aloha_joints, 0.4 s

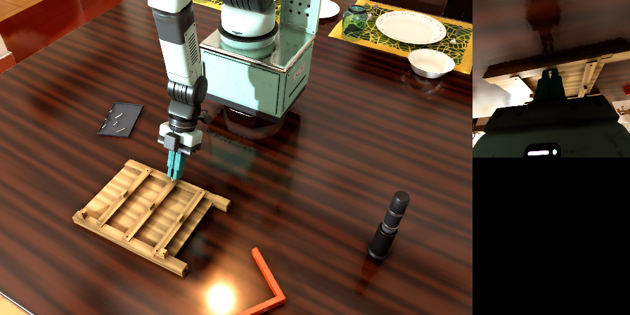R joints -3 51 -3 138 -3 -32 5, 383 -27 48, 39 0 -92, -1 100 0, 6. Camera 919 451 813, -61 -34 -71, -49 87 0
[-0.054, 0.895, -0.050, 2.402, -0.059, -0.560, 0.080, 0.06]

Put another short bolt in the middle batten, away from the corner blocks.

[-0.057, 0.906, -0.050, 2.402, -0.055, -0.569, 0.080, 0.00]
